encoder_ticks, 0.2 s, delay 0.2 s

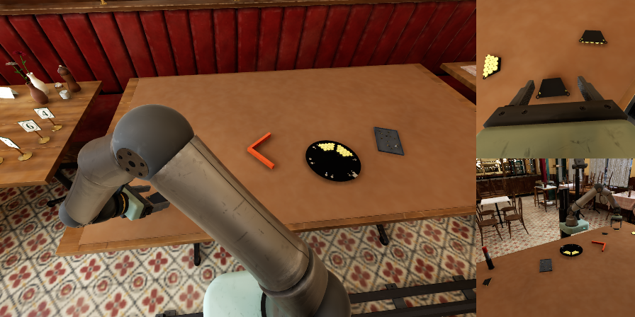R joints -50 43 19 101 -58 74 -34, 385 366 40, 51 -50 -70, -70 -71 0, 88. Torso joints 405. Base. Camera 9 141 652, 63 -7 -77, -12 -99 0
1481,2535,2266,3193,1389,2886,1664,88,405,0,0,2048

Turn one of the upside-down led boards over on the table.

1468,2546,2264,3182,1378,2892,1666,88,405,0,0,2048
